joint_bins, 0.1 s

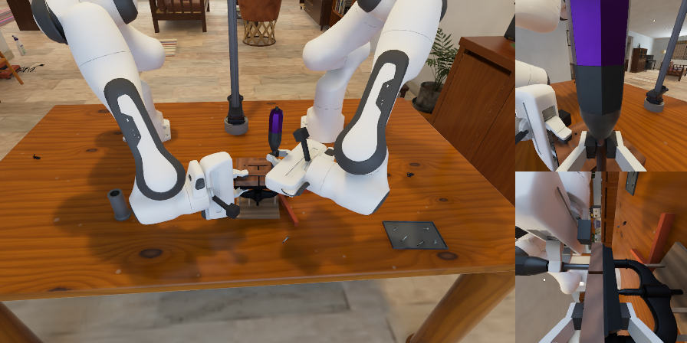R joints 1 41 20 116 81 79 -64, 497 15 133, -34 94 -1, 0 0 -100, 33. L joints -22 39 33 114 52 95 38, 482 98 206, -63 -77 4, -77 63 2, 11. Camera 1118 3 669, -78 6 -63, 7 100 1

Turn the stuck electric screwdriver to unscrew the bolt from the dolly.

128 128 128 128 128 128 128 0 124 122 129 139 141 120 121 0
